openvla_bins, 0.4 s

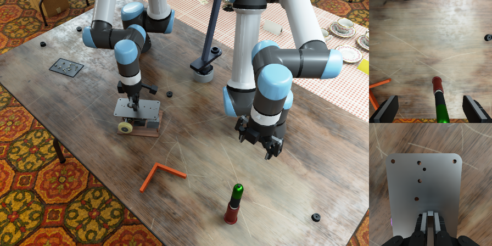R -196 -71 1296, 1 62 78, -10 78 -62, 7. L 212 72 965, 0 62 78, 73 53 -43, 85. Camera 1859, 0 -63 -78

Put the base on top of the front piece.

127 132 133 128 128 128 0 128 128 128 128 128 128 255
